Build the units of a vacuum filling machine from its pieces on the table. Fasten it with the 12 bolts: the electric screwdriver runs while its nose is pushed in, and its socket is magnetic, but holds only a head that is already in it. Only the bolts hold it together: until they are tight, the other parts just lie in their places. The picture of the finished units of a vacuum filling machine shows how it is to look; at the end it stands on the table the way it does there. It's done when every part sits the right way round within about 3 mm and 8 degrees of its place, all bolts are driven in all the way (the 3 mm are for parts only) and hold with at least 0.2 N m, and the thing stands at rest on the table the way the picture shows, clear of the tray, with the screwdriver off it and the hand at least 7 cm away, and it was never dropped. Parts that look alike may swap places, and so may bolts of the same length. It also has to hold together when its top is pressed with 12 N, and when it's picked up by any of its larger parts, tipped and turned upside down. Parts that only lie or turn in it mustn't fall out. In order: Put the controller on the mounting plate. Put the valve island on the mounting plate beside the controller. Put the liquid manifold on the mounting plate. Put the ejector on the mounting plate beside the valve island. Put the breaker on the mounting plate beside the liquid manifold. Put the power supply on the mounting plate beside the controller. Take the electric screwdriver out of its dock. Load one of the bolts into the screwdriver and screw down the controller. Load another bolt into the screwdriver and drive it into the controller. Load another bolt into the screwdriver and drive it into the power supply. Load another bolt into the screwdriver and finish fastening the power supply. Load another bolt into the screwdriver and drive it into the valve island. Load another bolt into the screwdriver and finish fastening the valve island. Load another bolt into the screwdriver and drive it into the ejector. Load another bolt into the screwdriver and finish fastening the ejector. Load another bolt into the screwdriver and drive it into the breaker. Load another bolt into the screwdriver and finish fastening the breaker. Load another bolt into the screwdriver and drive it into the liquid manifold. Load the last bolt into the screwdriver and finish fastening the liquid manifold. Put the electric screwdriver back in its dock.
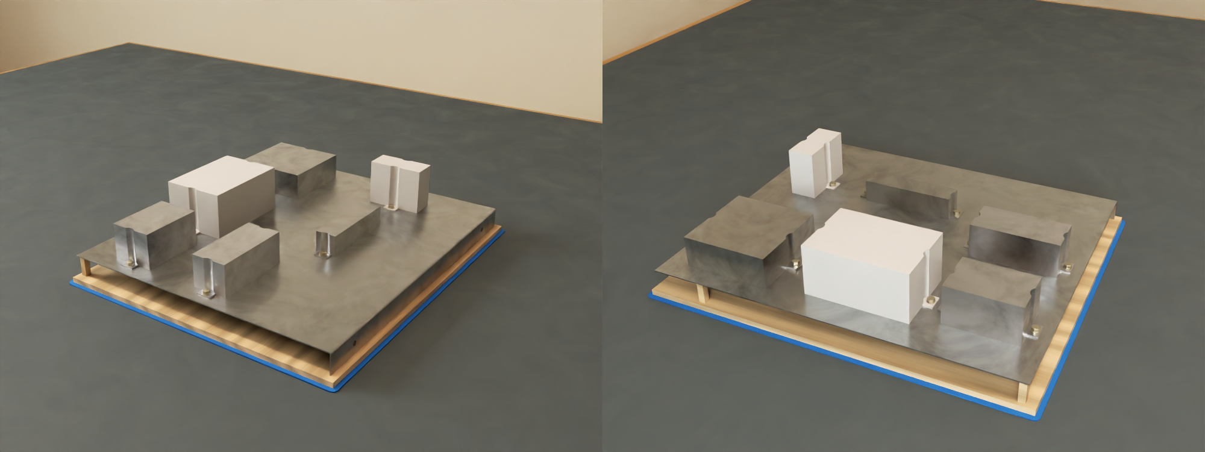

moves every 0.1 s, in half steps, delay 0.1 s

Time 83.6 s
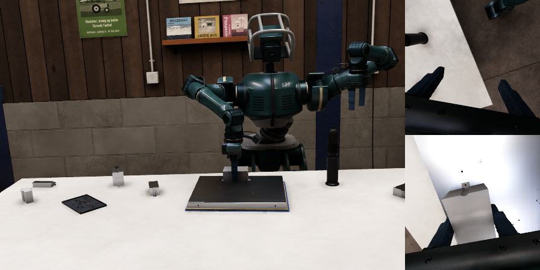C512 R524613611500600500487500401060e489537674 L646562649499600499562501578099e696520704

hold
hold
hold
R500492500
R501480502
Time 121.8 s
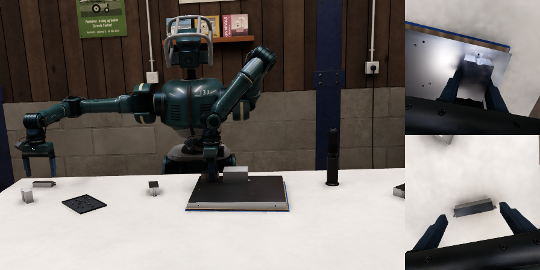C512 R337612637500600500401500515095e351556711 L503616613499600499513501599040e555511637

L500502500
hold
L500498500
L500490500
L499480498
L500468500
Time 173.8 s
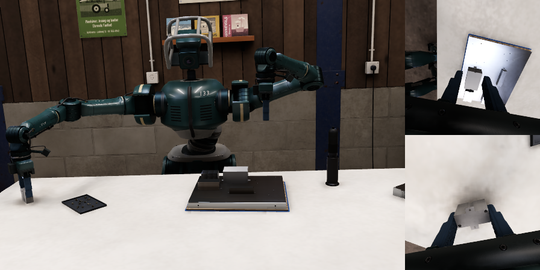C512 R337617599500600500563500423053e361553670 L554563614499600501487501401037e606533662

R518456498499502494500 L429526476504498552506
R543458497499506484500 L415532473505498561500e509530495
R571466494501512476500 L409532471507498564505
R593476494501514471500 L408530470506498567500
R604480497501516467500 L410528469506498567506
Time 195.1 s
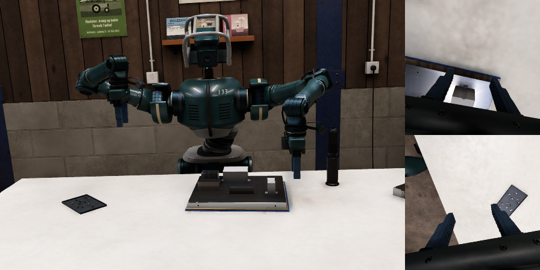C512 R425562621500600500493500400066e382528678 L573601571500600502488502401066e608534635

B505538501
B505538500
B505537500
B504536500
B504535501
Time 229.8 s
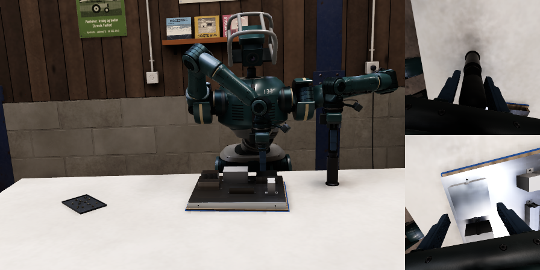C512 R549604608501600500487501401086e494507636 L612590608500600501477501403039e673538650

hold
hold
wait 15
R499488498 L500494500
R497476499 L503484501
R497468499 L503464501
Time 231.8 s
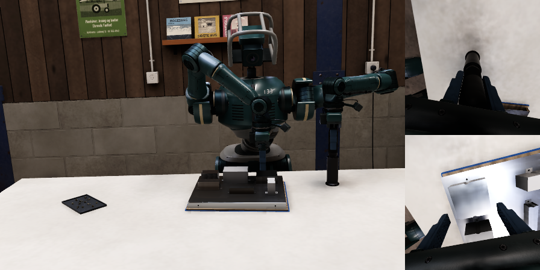C512 R548602607500600500487501401086e494506636 L612590608500600501477501403033e673538650

R500468500 L500446500
R502478499 L497438499
L498436501
L498438501e494474501
R500500500 L500436500
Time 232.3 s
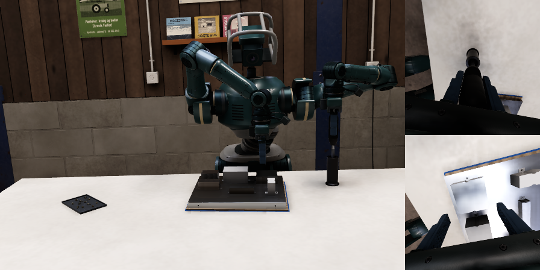C512 R548597607501600500487501401086e492504638 L612577608500600501477501403033e672535650

L500436500
L500436500
L499434498
L499436498
L499450498e491476501
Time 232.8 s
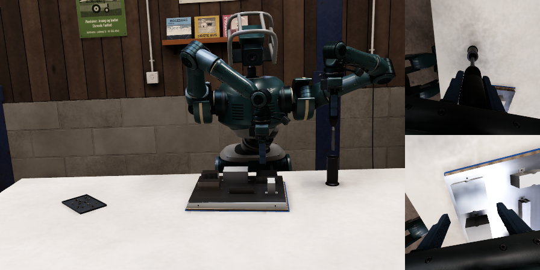C512 R548597607500600501487501401086e492504638 L612558608500600501477501403033e669528649

L500470500
L500486500
hold
hold
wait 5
B501498500
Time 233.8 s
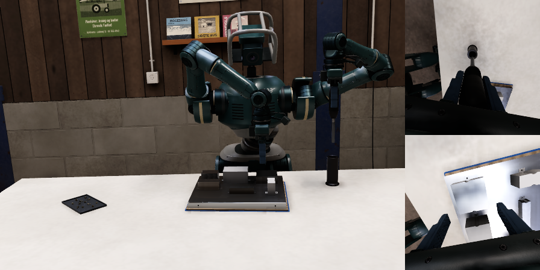C512 R548597607500600501487501401086e492504637 L612553607500600501477501403033e668525649

B503492500
B506484500
L497498499500500500500 B508476500
B510471499
L498498501 B511468499
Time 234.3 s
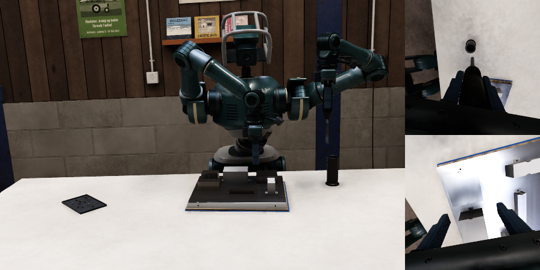C512 R542597606500600500487501401086e486504636 L606553606500600501477501403033e662525647

B512468500
B511470500
B509474500
B507479500
B505486500
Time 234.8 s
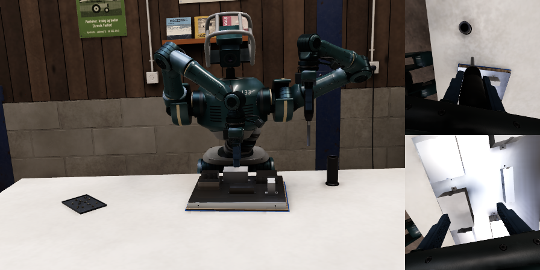C512 R524597601501600501487501401086e469504631 L587553601500600501477501403033e645525642

hold
hold
hold
hold
hold
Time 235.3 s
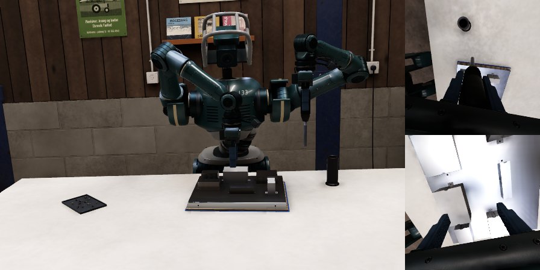C512 R522597600500600501487501401086e466504630 L585553600500600501477501403033e641525642

hold
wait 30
R500500500500500500503
R487502498500502500500
R473504498500504500491
R447506495500508500500
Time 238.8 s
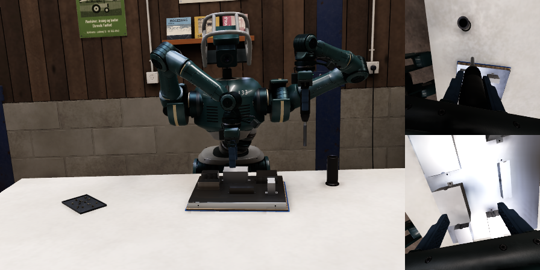C512 R521597600500600501487501401089e465504630 L585553600500600501477501403033e641525642

R425508492500512500485
R408510491500516500500e412514503
R399510489500516500494e390534500
R400510491500516500500e384548503
R404510493501516502494e390554512
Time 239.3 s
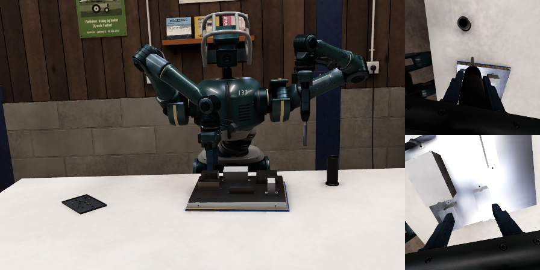C512 R501599598501600500476501403067e446506632 L585553600500600501477501403033e641525642

R406510492501516502500e394560519
R405510491500516500494e398566525
R401512493500516500500e408562533
R401516493501516502494e421556539
R403516492501516502500e432558542
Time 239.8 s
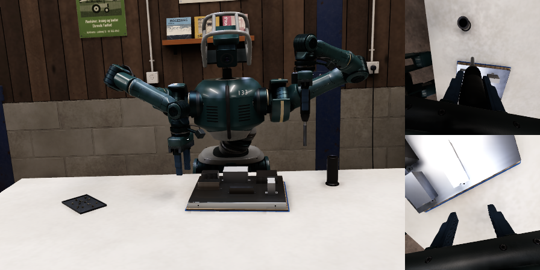C512 R475602596501600500461501408055e418522637 L585553600500600501477501403033e641525642

R406514488499516503495
R406510488498516501500
R407508490500516500494e455540544
R403510492500516500500
R400516494501516502494
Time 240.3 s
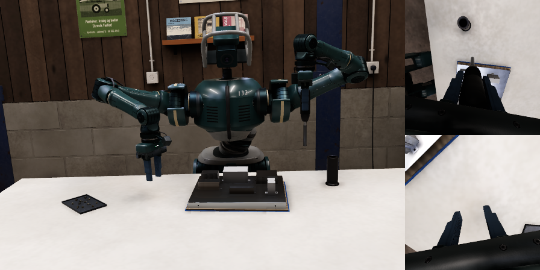C512 R452605593501600500449500414040e403535649 L585553600500600501477501403033e641525642

R398514495501516502500
R399508492500516500494
R400508491498516501500
R405508491499516503494e486526523
R407508490501514502500
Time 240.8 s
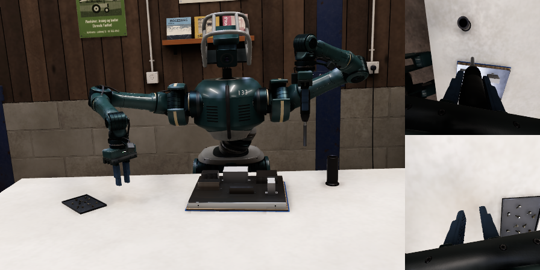C512 R423608591501600500436501423026e396542660 L585553600500600501477501403033e641525642

R406510488500516500495
R404512489498516501500
R401514488498516501494
R404514489500516500500
R411514489501514502500
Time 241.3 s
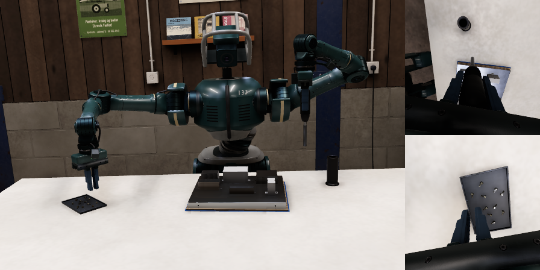C512 R397611588501600500426501433008e394547663 L585553600500600501477501403033e641525642

R430518494499512503500
R453522496498508501500
R473520498500504500500
R489514497
hold
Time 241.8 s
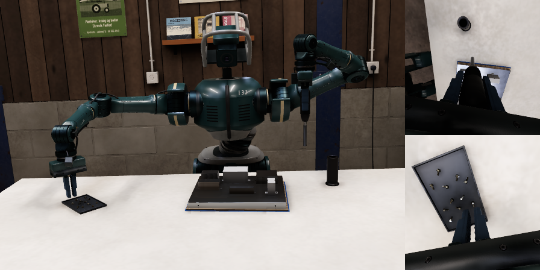C512 R381616587501600500420501441008e395549659 L585553600500600501477501403033e641525642

hold
hold
hold
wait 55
R498504501
R498508501
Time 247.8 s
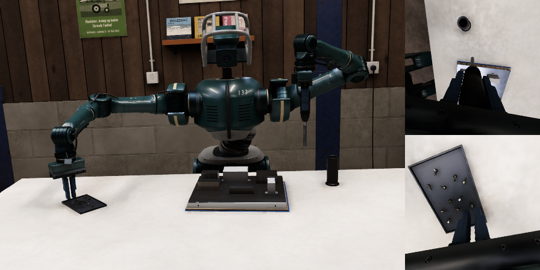C512 R381617587501600500420501441008e395549659 L585553600500600501477501403033e641525642

R498514501
R500518500
R500518500
R498514501e502498496
R498510501
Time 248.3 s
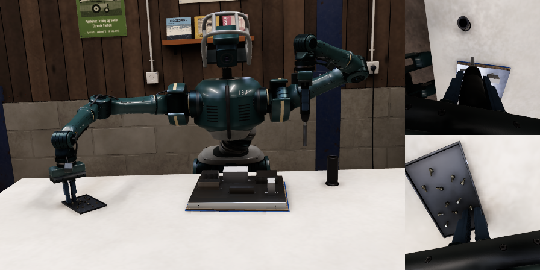C512 R380621587501600501420501441008e395550658 L585553600500600501477501403033e641525642

R499506498
hold
hold
R500502500500500500492
hold
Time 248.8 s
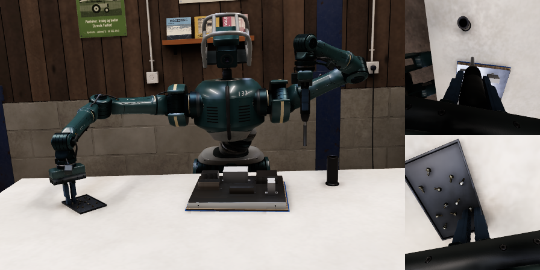C512 R380622587501600500420501441008e396550658 L585553600500600501477501403033e641525641

hold
hold
hold
hold
hold
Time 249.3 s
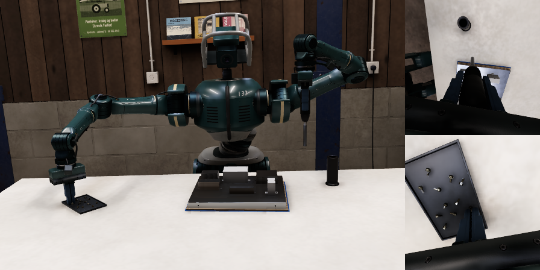C512 R380622587500600500420500441001e396550658 L585553600500600501477501403033e641525641

hold
hold
hold
hold
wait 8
R501496502 L490498499500504500500
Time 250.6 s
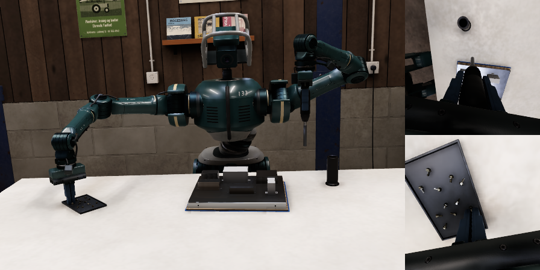C512 R380622587500600500420501441002e396550658 L585553600500600501477501403033e641525641

R504486502 L474498500500510500500
R515474502500496496500 L449494501500522500500
R534464505500490488500 L425492504500534500500e460470466
R559466508502482480500 L409492505500540500500
R585474511504474472500 L402496502500542500500
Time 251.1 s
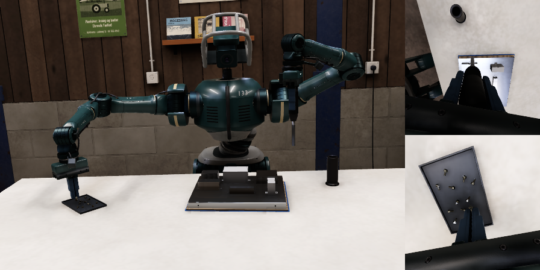C512 R385616588506600501423505437002e395549660 L573552600501600501459501409033e636521637

R600480513502472466500 L402496502501544502500
R605480515500470462500 L400492505501544502500e428472460
R608478518499470461500 L400492510500544500500
R605478518497470462500 L402496509498544501500
R605478518495472461500 L401498507499544503500
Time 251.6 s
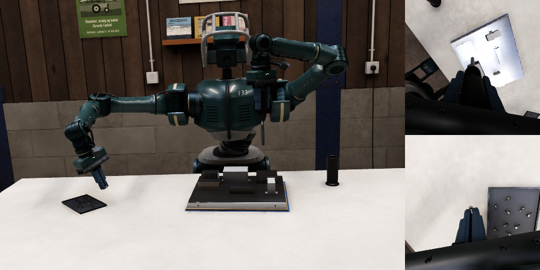C512 R409611591533594506444524420002e394549662 L549551601501600501429502429033e617514625

R607480521492472460500 L395494506501544502500e410486469
R609478520492472460500 L393490505500544500500
R609478517489474460500 L396490503500544500500
R607478514486476459500e501506494 L401492503498544501500
R603478511486478459500 L401492503498544501500
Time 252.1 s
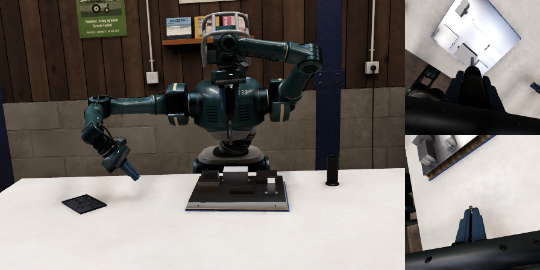C512 R437606596561578512477532408002e394552663 L521549603501600501407502464033e593512617

R602476510485480460500 L402492504498542501500
R601480508482480459500 L407494501500540500500
R602478510481482458500 L426498501500534500500e423508512
R604478513481484458500e508516479 L450510503498524501500
R607478516479486459500 L475514501498512501500
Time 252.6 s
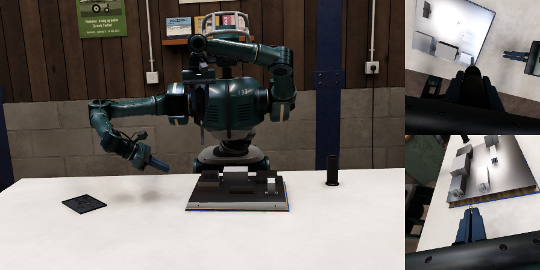C512 R467600599585551517508518402002e395555659 L495549604502600501400502503033e568512616

R605478515479488462500 L492510498
R591486514483492468500
R570490511488496477500
R543496509494498487500
R522498505
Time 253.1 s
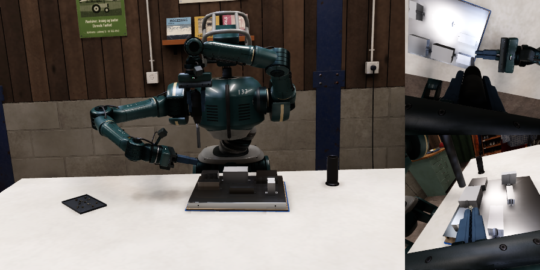C512 R489596602594529518519500402002e398561653 L493551603501600500400501506033e565513616

R507500500
hold
R500500500
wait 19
R500496500500498500500
R498490501
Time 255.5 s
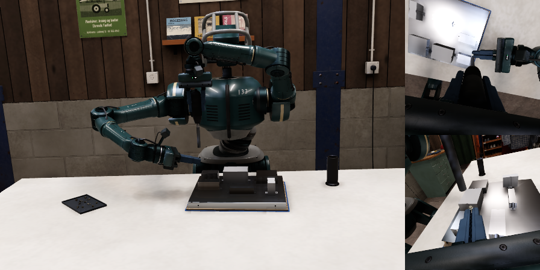C512 R492596603594527518519499402002e398562652 L493551603501600500400501506033e565513616

R499480503500494500500e501486494
R500470504500492500500
R502470503500492500500
R502472503499494498500 L500498500
R501480502499496498500
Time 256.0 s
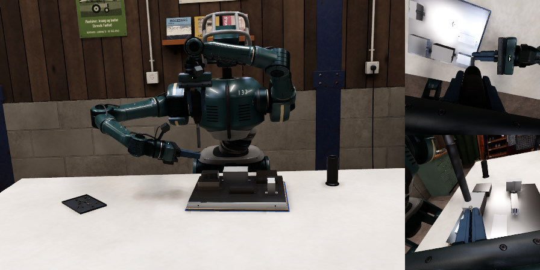C512 R492591603594527523524499403002e399559651 L493551603501600500400501506033e565514616

R498486501500498500500
R497492499500504500500
R499496498500508500500
R500496500500512500500
R502496499500514500500
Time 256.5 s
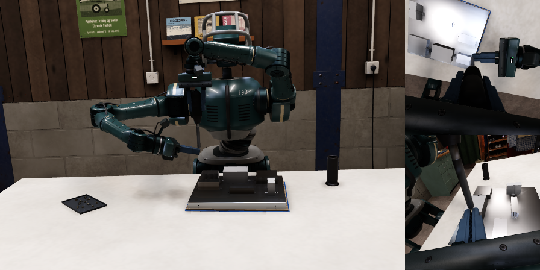C512 R492587603594527522523499403002e398558652 L493551603501600500400501506033e565514616

R500496500501512497500
hold
R500496500500498500500
R500496500500490500500
R500496500500486500500
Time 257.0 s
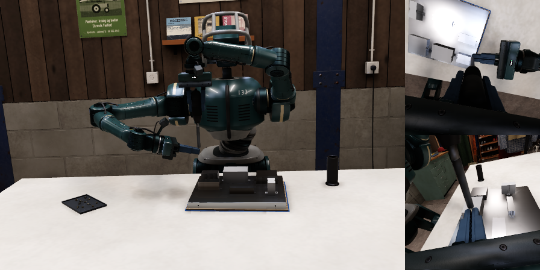C512 R492587603595527516516499401001e397558655 L493550603501600500400501506033e565513616

R500498500501486497500
R500498500499490498500
hold
R500498500500498500500
hold
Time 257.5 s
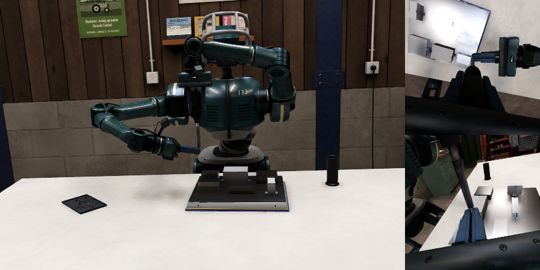C512 R492587603593527525526499403002e399558651 L493551603501600500400501506033e565513616

hold
hold
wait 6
L502502499501496502500
L501502497501492502500
L501502497500488500500
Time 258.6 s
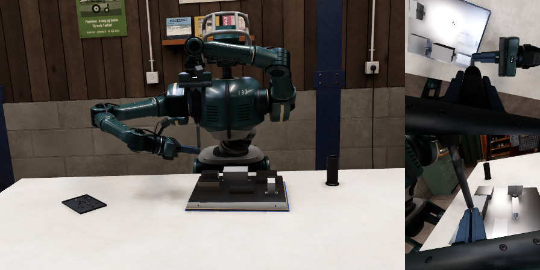C512 R492587603593527525526499404002e399558650 L493551603501600500400501504033e565514616

L499504498500484500500
L502504499500482500500
L500502500500482500500
L499502498497482499500
L499502498497484499500
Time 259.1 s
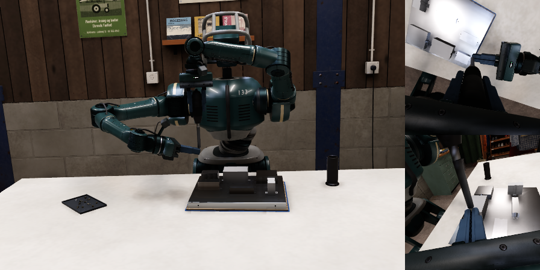C512 R492587603593528525526499404001e399558650 L493551603501600501401501490033e565513616

L501502497500484500500
L502502499500482500500
L502502499498482501500
L500502500498484501500
L502502499500488500500
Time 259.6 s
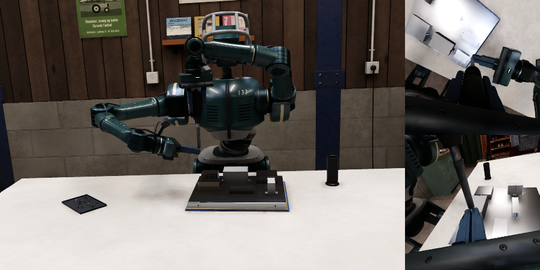C512 R492587603593527525526499404001e399558650 L493551603501600501403501475033e565512617

L501502497500492500500
hold
hold
hold
hold
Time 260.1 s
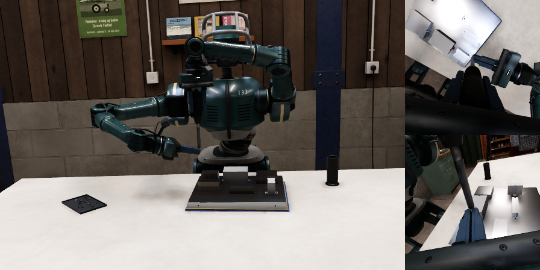C512 R492587603593527525526499404002e399558650 L494551603501600502404501471033e565512617

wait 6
R500498500
R500500500
hold
R500502500
hold
hold
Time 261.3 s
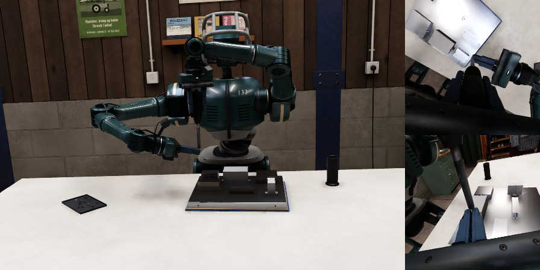C512 R492587603593527525526499404002e399558650 L494551603501600501404501471033e565512617

R500498500502502499500
R500498500500506500500
R500498500500510500500
R498498501500514500500
R498498501499514498500
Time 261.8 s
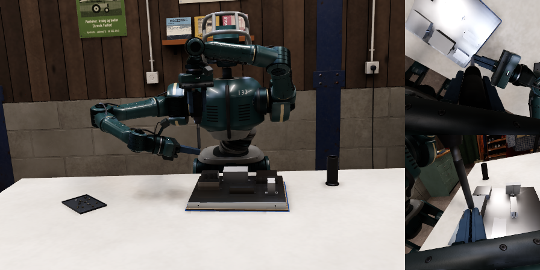C512 R492587603594527521522499403002e398558652 L494551603501600501404501470033e565512617

R498498501499508498500
hold
R500498500502496499500
R500496500502490499500
R500496500500486500500e510492478
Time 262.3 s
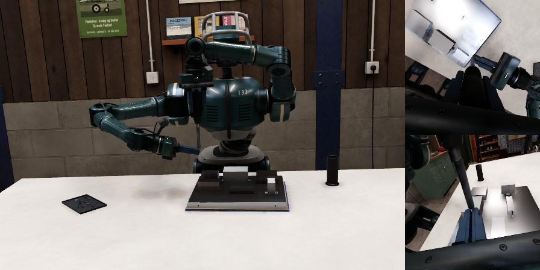C512 R492587603595527516517499401002e397558655 L493551603500600501404500470033e566512617

R500498500500486500500
R498498501500490500500 L501500502499500498500
L501500502
hold
hold
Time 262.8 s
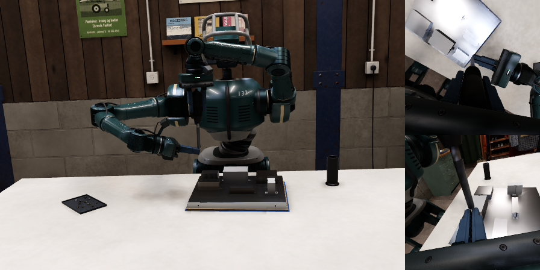C512 R492587603593527525526499403002e399558650 L493551603500600501405500470033e565513617

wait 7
R500500500
R500502500
R502504499
hold
R499502498
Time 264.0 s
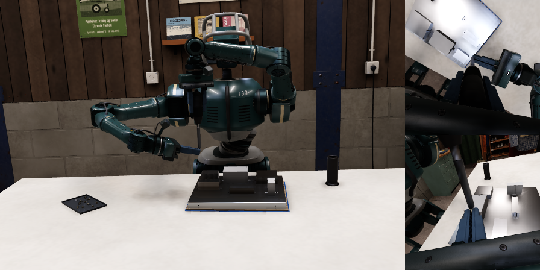C512 R492587603593527525526499403002e399558650 L494551603501600501405501470033e565513617

R499500498500502500500
R500498500500506500500
R500496500500510500500
R500498500500514500500
R500498500500512500500
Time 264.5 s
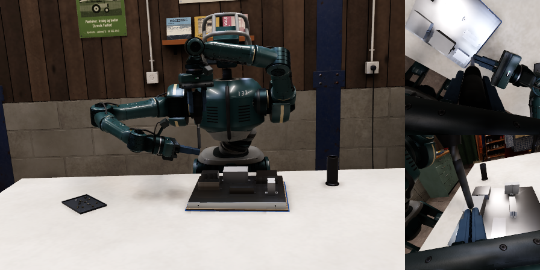C512 R492587603594527521522499402002e398558652 L494551603501600501405501470033e565513617

R500498500500508500500
R500498500500500500500
R500498500499492498500
R500498500499488498500
R498498501500486500500
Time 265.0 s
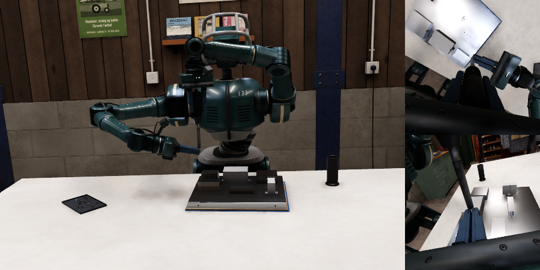C512 R492587603595527518519499402002e397558653 L494551603501600501405501470033e565513617

R498498501500488500500
hold
R500500500
hold
hold
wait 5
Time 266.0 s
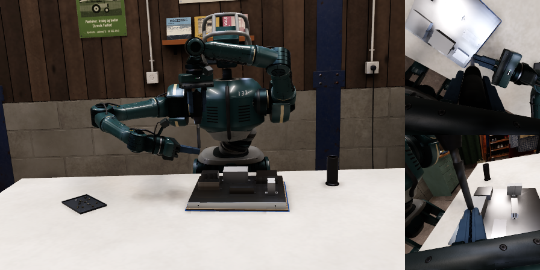C512 R492587603593527525526499403002e399558650 L494551603500600501404501470033e565513617

hold
R499502503
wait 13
R500502500501498502514
R500502500501498502507
hold
